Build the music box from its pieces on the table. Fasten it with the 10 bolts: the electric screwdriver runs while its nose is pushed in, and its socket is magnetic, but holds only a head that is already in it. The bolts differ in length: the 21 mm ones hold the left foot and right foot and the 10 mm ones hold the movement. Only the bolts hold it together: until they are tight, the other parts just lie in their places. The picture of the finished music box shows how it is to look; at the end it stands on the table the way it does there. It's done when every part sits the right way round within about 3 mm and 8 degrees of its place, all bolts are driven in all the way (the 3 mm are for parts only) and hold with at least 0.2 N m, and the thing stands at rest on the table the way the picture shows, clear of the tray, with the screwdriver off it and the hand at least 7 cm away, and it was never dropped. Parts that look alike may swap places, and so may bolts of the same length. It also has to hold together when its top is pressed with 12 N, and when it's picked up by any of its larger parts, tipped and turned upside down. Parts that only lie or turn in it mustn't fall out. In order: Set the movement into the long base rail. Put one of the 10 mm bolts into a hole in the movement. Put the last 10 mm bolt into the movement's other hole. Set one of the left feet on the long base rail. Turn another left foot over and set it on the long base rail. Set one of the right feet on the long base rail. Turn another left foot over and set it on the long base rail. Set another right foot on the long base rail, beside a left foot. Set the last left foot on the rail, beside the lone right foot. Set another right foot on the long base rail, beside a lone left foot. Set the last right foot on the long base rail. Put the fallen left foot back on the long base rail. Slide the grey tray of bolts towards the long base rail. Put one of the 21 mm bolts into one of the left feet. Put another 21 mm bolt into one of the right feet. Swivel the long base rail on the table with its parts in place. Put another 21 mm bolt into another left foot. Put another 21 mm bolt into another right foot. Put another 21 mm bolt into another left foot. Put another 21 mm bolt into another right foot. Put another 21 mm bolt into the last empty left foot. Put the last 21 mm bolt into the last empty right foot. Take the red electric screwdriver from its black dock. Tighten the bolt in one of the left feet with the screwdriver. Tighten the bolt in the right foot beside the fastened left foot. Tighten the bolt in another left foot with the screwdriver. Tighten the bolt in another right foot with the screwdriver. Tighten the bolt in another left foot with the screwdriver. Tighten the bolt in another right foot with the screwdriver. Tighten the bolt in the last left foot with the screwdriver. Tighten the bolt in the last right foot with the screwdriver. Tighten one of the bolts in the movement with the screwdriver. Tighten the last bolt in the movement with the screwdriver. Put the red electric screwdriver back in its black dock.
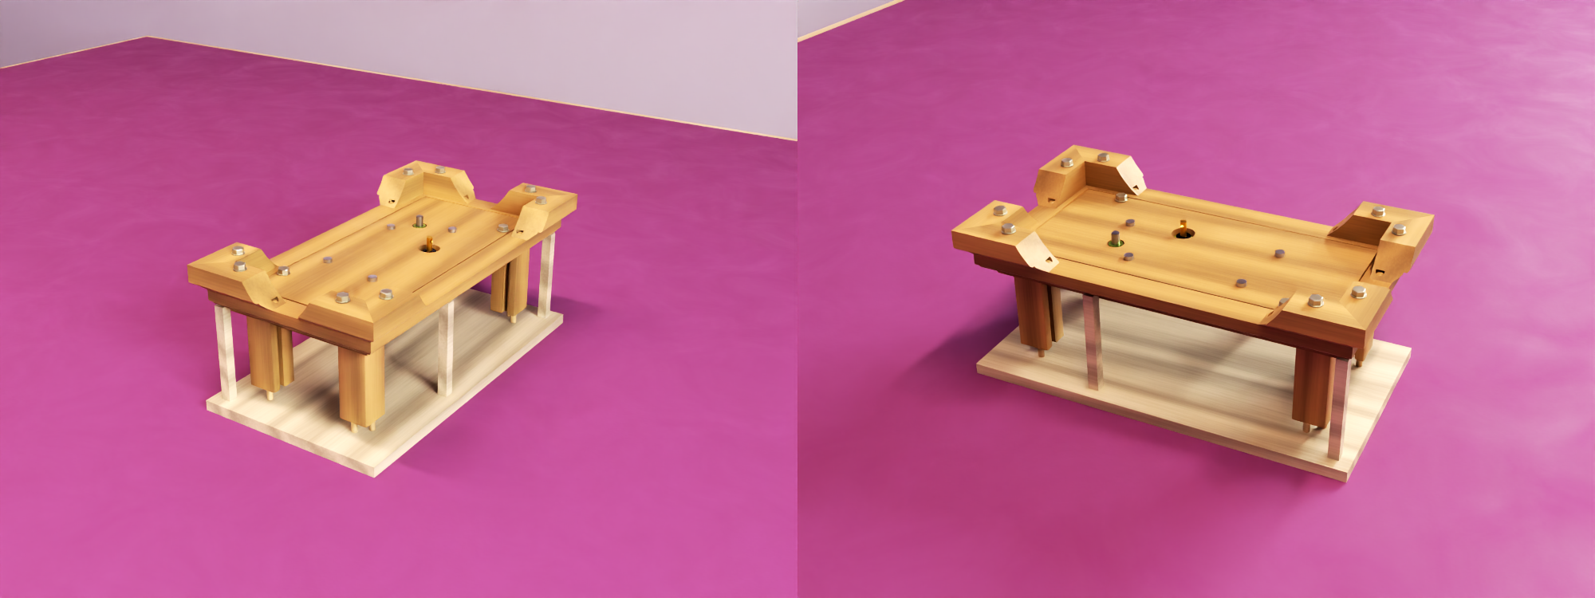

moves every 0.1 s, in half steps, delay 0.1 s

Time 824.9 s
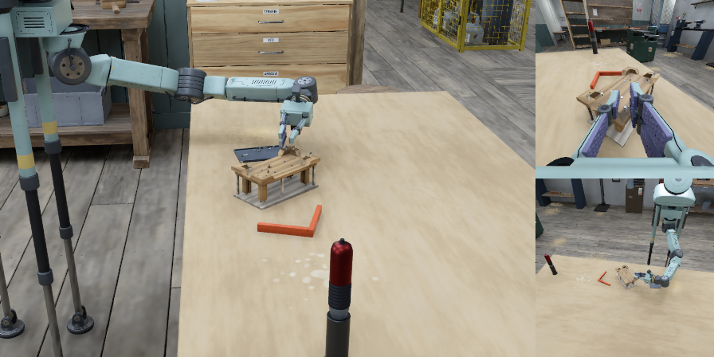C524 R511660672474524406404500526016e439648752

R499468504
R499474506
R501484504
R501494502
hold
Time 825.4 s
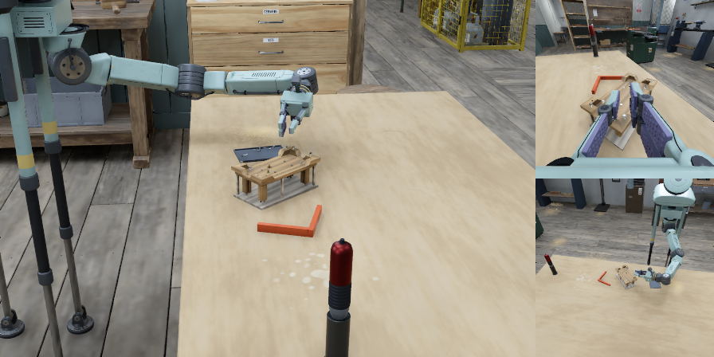C524 R512655673474524406404500526016e440646753

hold
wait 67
R500494500
R502482500
R502476507504496499494
R493482519518482501500
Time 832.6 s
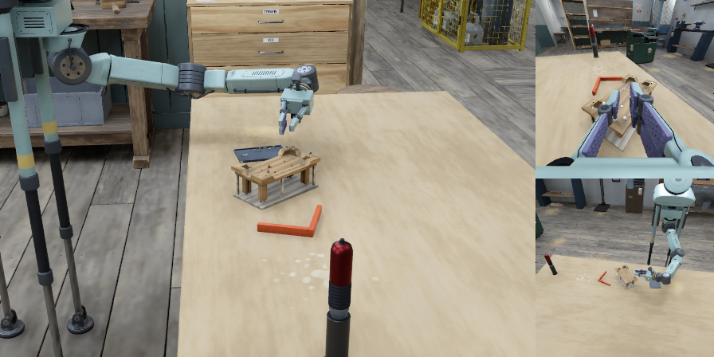C524 R512652674475525406403500526016e440644754

R485492535531466500500
R473510551541454500500
R466528562547446502500
R463542567550442504500
R464544567549442508500
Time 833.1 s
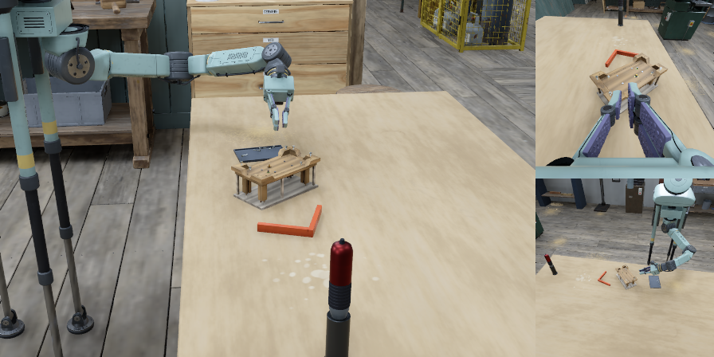C524 R505656687511558419401497484010e424637785

R465544563550444515500
R466542562546444522500
R463542563545442528500
R463540567542442531500
R463540565539444535500
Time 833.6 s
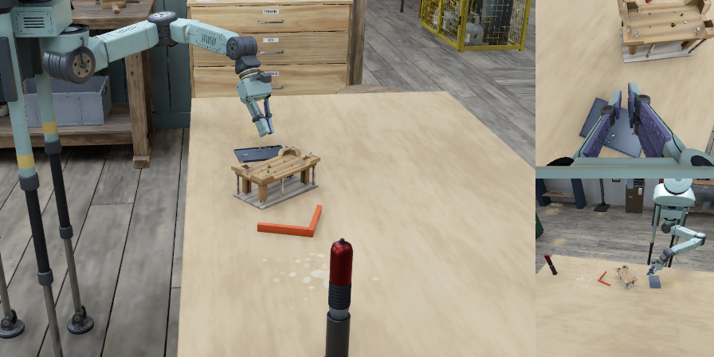C524 R496668703528588461423496436010e416608792

R463540563536444538500
R463538559533444541500
R464534555529446542500
R471526542522456536500
R480520532516468527500
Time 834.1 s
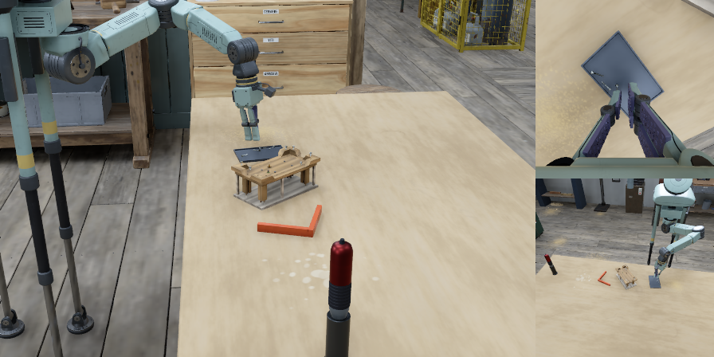C524 R487677719506600496462498407010e421596783

R490510516509484515500
hold
hold
hold
hold
hold
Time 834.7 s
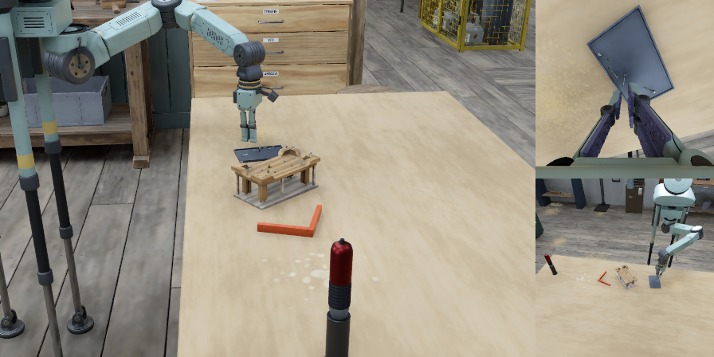C524 R486678721500600500469500405010e422596781

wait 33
R502504499500502500500
R511512497500510500500
R522518493500518500500
R532522489500524500500
R534524488500526500500
R528524488500524498500
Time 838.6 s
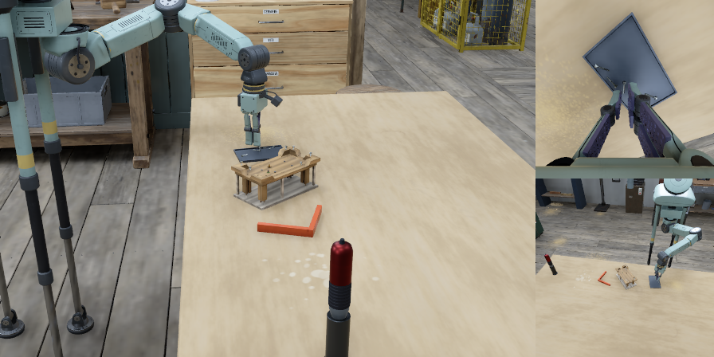C524 R491682719499600500456500410010e427601778

R519522490500516498500
R509518496
R502512499
hold
hold
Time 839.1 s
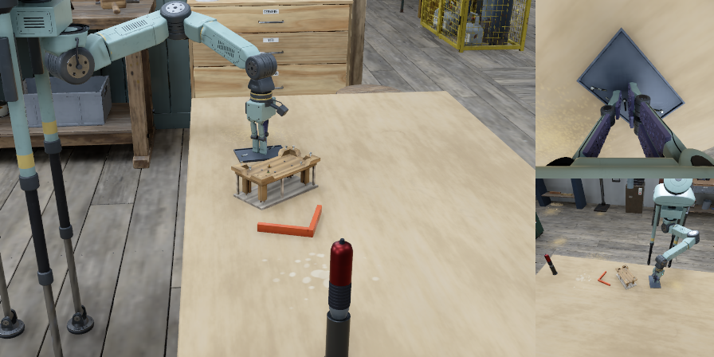C524 R494686717500600500448500415010e429604776

R500504500500500500495
R500504500500500500495
R500504500500500500495
R500504502
hold
